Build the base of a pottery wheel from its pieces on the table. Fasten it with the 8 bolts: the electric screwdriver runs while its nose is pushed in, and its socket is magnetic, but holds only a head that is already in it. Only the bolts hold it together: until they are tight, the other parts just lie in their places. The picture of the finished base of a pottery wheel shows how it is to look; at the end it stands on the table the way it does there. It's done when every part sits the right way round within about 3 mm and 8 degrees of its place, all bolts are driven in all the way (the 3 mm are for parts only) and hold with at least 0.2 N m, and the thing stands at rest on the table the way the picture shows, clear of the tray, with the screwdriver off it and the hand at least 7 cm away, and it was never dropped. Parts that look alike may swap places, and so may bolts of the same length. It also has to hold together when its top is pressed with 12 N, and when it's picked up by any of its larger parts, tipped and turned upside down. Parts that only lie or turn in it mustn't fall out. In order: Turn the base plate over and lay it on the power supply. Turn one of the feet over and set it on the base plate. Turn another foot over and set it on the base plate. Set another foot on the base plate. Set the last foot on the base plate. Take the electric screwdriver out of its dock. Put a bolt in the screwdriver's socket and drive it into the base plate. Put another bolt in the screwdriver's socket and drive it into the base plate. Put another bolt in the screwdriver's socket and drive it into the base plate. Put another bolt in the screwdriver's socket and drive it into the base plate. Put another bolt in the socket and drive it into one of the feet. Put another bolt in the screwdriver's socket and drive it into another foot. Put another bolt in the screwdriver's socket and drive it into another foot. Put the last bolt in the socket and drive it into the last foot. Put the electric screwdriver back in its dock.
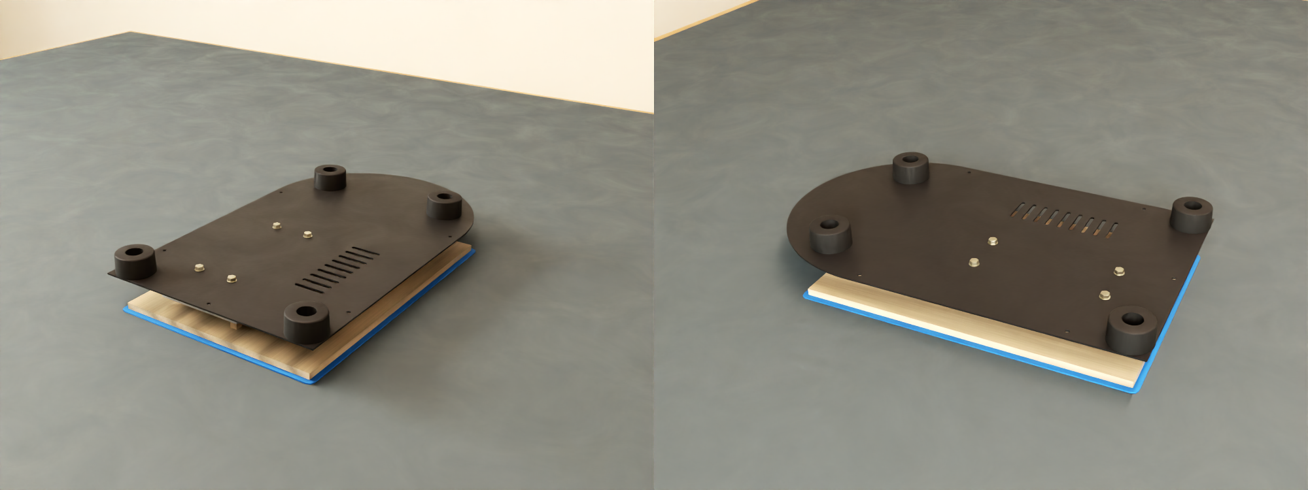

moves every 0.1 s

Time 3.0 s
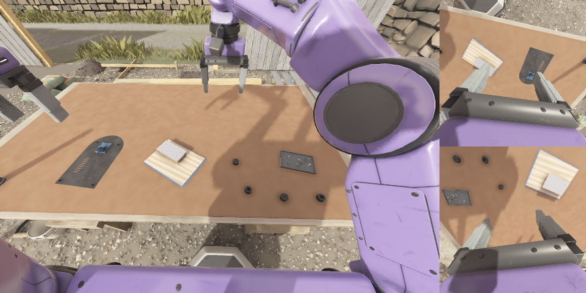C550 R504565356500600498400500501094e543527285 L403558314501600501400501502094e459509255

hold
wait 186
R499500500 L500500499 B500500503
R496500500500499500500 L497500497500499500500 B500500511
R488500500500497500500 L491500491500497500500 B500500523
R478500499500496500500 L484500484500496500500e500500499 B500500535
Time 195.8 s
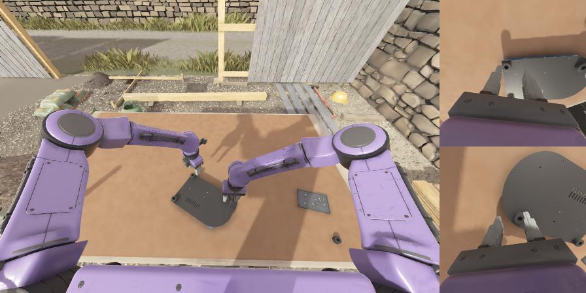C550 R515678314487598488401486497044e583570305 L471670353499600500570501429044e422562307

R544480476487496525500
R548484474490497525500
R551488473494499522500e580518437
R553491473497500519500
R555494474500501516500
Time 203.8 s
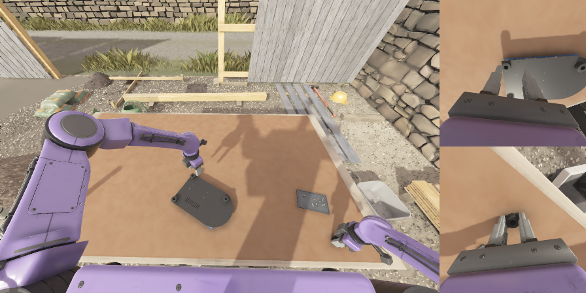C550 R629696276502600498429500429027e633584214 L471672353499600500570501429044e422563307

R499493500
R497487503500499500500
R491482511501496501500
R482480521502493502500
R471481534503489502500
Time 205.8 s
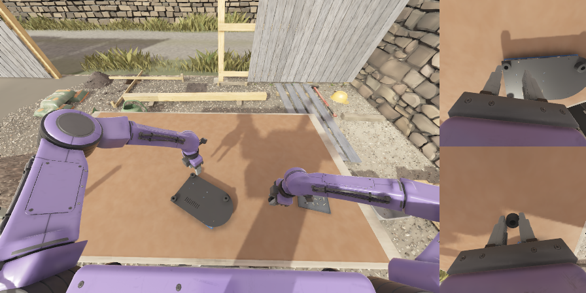C550 R559675313490599506489505401027e626576271 L471669353499600500570501429044e422561306

R436495499500486500500 Le501498501
R436496496500485500500e461501547
R436497493500485500500
R437500490499485500500e455507540
R439500489500486499500
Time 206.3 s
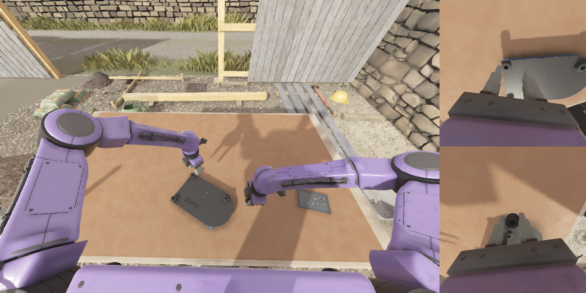C550 R532674312490599503510504401027e609576292 L471670353499600500570501429044e422561307

R439501487499485498500e447507534
R439502484500485497500 Le500499501
R440504480500484496500e439509527
R442505474500482495500
R447508470500482494500
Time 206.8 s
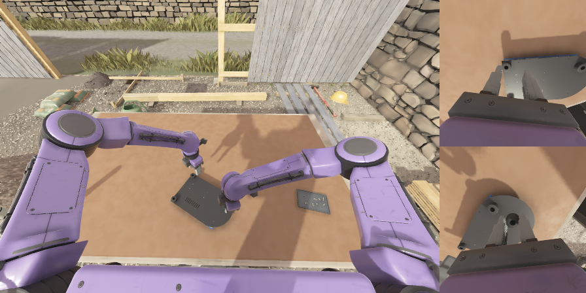C550 R507676305494600501532502405027e585580304 L471671353499600500570501429044e422562307

R457513469500482493500e442513511
R469517471501485494500
R482518480501490496500
R492517489
hold
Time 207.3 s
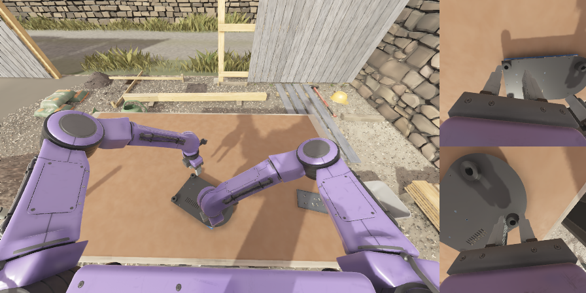C550 R495683295502600501550500413027e566585307 L471671353499600500570501429044e422562307

hold
hold
hold
R500500500
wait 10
R500501500
R501503500
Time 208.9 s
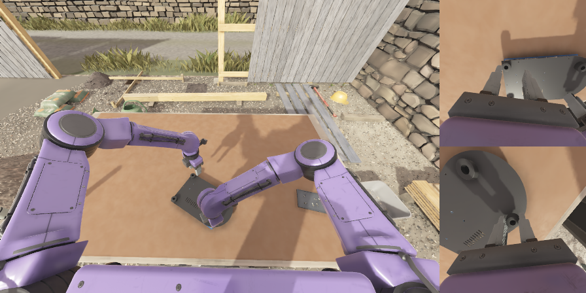C550 R495684294502600501550500413027e566586307 L471671353499600500570501429044e422562307

R501506500
R501508501
R501508501
R501506500
hold
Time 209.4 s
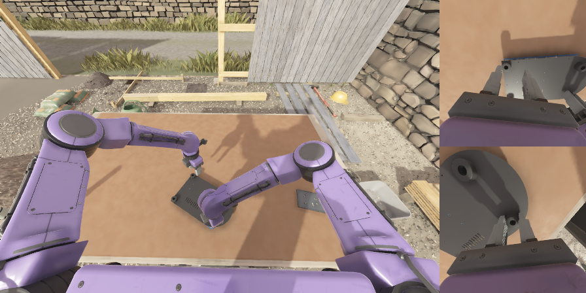C550 R495687295502600501550500413027e565588307 L471671353499600500570501429044e422562307

R501502499
hold
hold
hold
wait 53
R500500500500500500517
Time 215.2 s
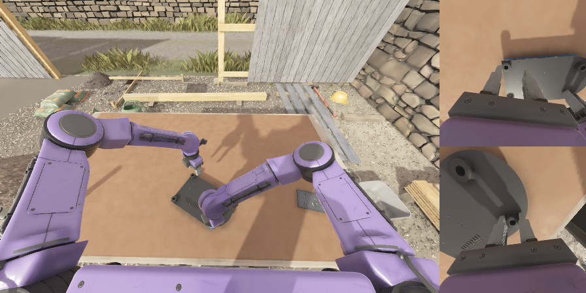C550 R495687295502600501550500413027e565588307 L471671353499600500570501429044e422562307

hold
hold
hold
R500498500
R500492500e504498500
R500483500
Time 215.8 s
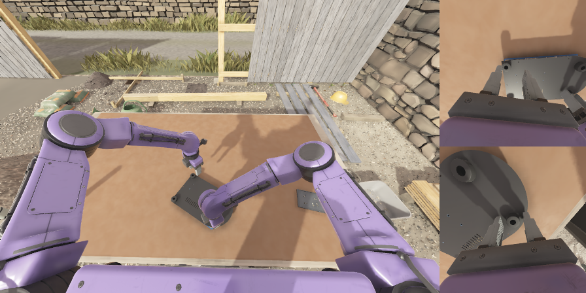C550 R495687295502600501550500413044e566588307 L471671353499600500570501429044e422562307

R500470500
R500459500e507474502
R499452499
R499453499
R500462500
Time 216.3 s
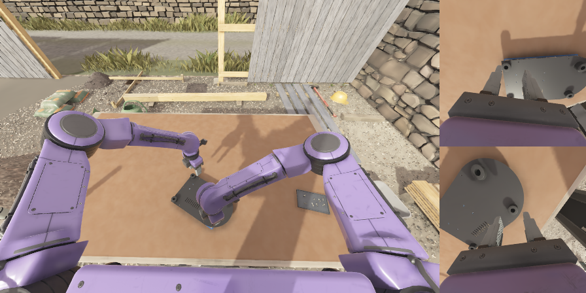C550 R495671294502600501550500413044e569578308 L471671353499600500570501429044e422563307

R500474500e505485499
R501486500
hold
hold
hold
